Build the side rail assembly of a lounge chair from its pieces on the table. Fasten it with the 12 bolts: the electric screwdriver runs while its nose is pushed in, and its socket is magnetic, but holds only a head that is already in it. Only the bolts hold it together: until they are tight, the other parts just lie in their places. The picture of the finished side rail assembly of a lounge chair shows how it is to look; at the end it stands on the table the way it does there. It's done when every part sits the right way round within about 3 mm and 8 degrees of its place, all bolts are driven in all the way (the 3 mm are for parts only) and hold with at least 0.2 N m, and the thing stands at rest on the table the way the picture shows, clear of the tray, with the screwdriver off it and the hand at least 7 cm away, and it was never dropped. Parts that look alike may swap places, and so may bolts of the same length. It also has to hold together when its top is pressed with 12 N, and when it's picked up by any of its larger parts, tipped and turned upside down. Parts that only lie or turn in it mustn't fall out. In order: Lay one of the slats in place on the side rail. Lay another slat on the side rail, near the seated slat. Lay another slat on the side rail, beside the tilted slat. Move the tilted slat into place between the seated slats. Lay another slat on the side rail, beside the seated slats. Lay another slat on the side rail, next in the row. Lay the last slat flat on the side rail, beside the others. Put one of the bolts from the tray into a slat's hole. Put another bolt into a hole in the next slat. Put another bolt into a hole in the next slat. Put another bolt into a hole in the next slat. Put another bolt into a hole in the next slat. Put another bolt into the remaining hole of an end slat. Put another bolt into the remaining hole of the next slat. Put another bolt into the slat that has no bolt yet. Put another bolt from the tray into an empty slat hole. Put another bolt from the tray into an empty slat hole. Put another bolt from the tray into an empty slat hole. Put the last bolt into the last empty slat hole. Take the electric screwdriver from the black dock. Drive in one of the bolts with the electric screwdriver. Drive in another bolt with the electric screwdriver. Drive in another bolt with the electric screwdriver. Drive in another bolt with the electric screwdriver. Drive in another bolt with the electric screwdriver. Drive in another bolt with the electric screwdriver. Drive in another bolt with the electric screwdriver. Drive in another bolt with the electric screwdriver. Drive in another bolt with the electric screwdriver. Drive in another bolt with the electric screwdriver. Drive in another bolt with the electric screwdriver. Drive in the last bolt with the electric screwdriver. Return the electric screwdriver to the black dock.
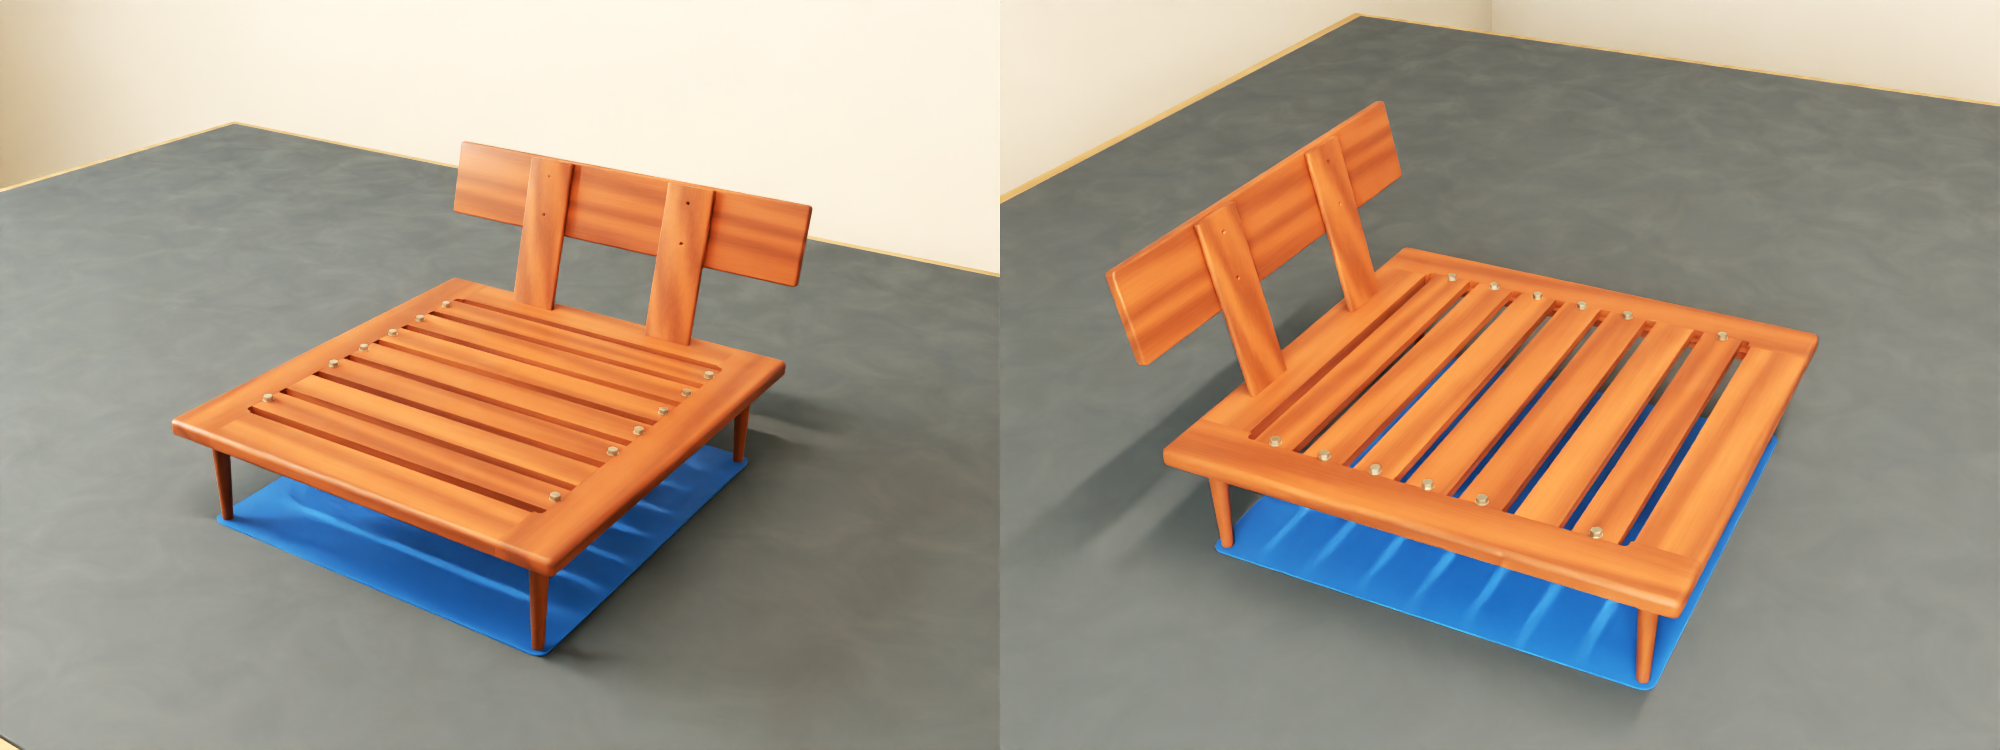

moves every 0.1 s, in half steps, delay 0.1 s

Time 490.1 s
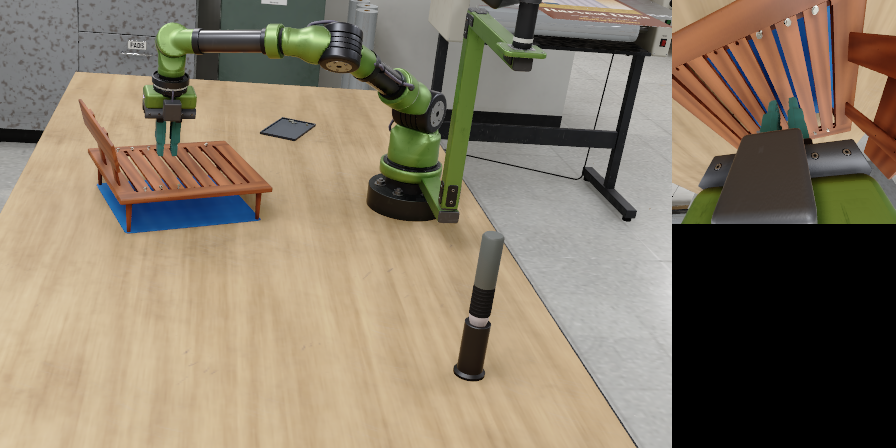C523 R436654686495599510407498464015e513588665

R485498577492464497507
R488498578492464497500
R491496579491464496500
R494498577491464496500
R499498577491464496500
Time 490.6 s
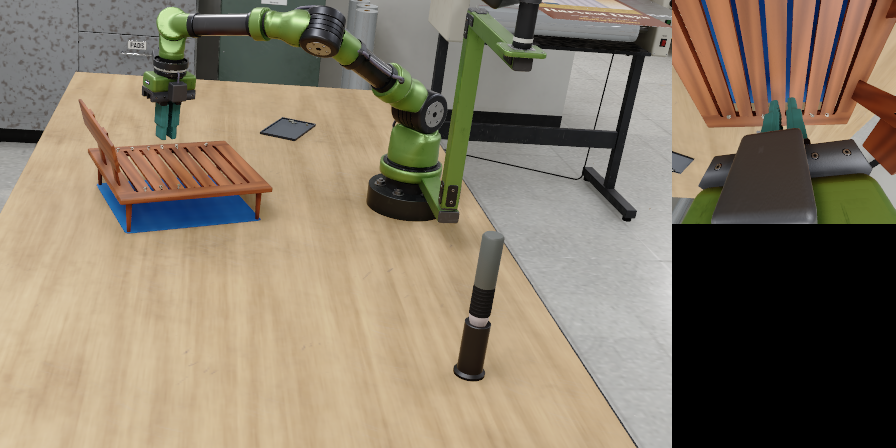C523 R432653707497600499424497435012e504586679

R503498577493464495500
R505496576493464495500
R507496575493464495500
R509496574494464492500e472514555
R511498575495464491500
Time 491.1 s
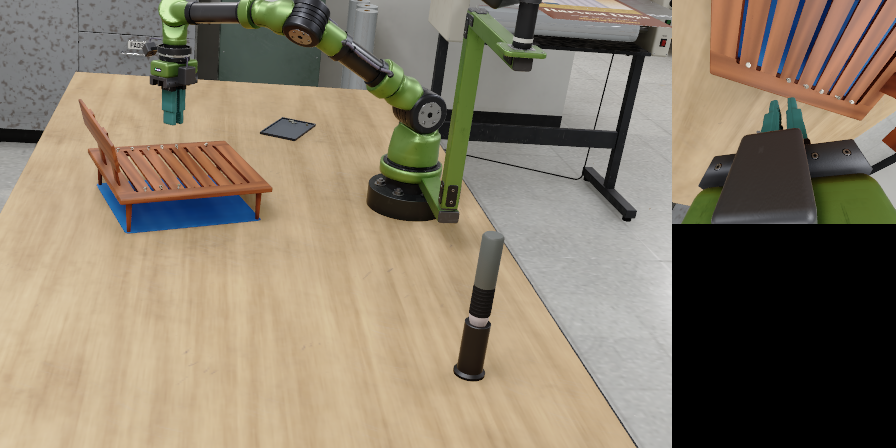C523 R434653728504600491450495414012e497587695

R516500575495464491500
R517500572495466491500
R518500571495466491500
R521502572495464491500
R523504571497464490500
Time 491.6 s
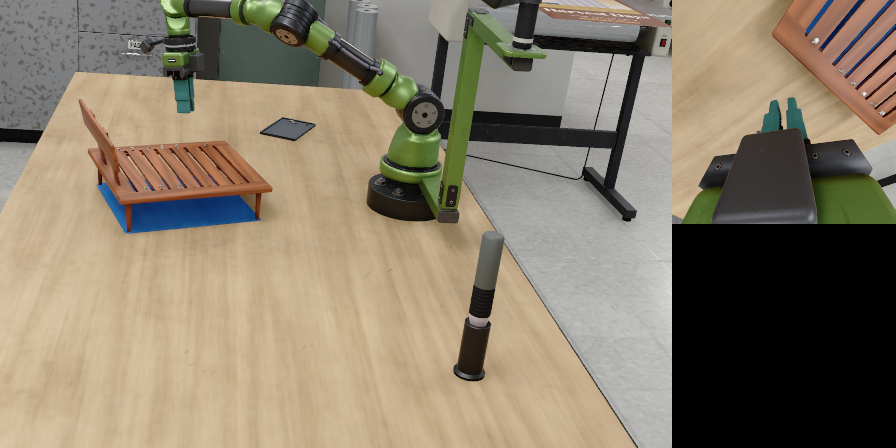C523 R438652748516598490481493402012e492591711

R524504573498466492500
R526504572498466492500
R528502573500464491500
R531502574501464488500
R536504576501464488500
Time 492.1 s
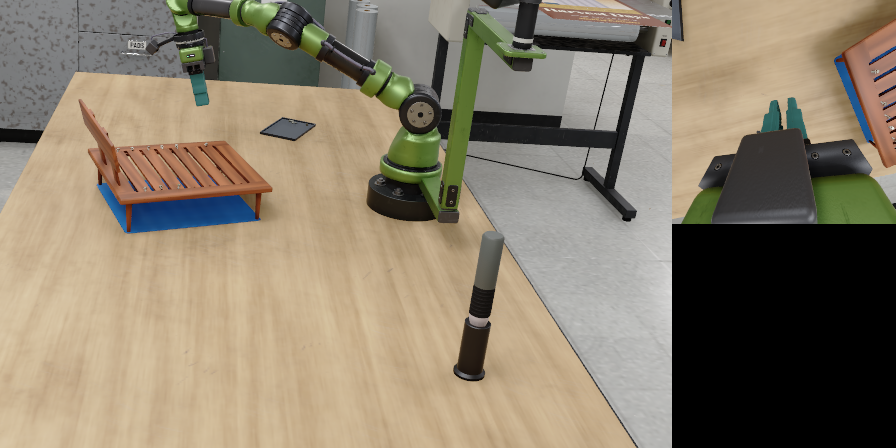C523 R445653768527596495514491401012e490596723

R540504574502464490500
R542502573503466492500
R543502572502464490500
R546504573503464489500
R550504571504464491500
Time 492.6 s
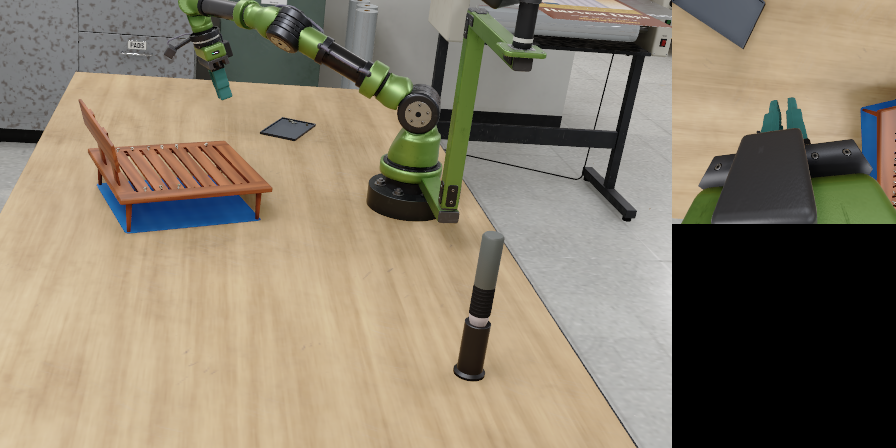C523 R457654788536593507545489411012e490599728

R552502570504464491500
R548502568505464493500
R549504565507464492500
R552506563507464492500
R557506563507464492500
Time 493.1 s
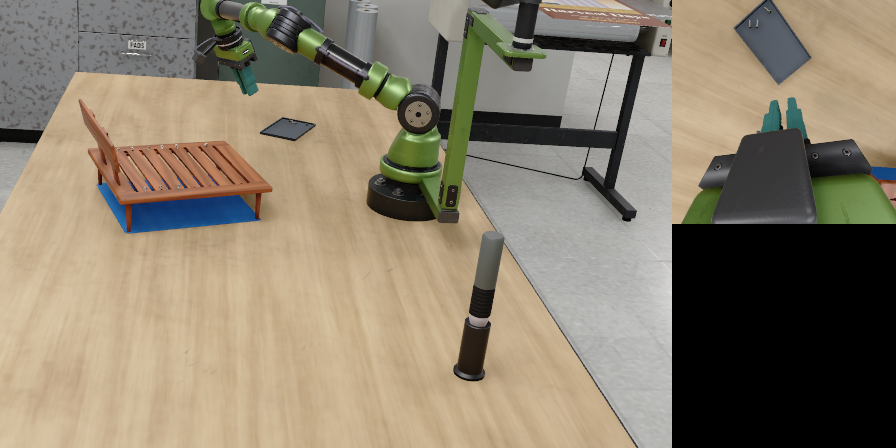C523 R470655806538589524571488430012e490599727

R559504562507462492500
R563506562508462494500e498502487
R567508560509464495500
R568514558509464495500
R568520555511464495500
